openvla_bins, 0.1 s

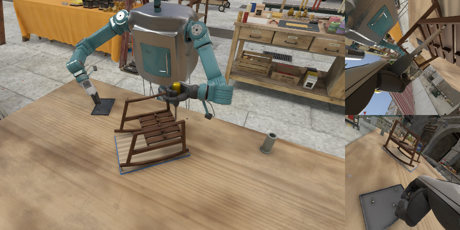R -408 -68 1069, 17 72 67, 51 52 -69, 1, tips 17 35 106, 19 58 108, 6 44 74. L -39 -71 716, -92 27 -27, 38 60 -70, 0, tips 36 -63 103, 20 -36 70, 6 -35 69. Base. Camera 678, 1 -76 -65

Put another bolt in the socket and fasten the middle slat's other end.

128 128 128 128 128 128 2 128 128 128 128 128 128 128 128 128 128 128 128 128 128 128 0 128 128 128 128 128 128 128 128 128 128 128 128
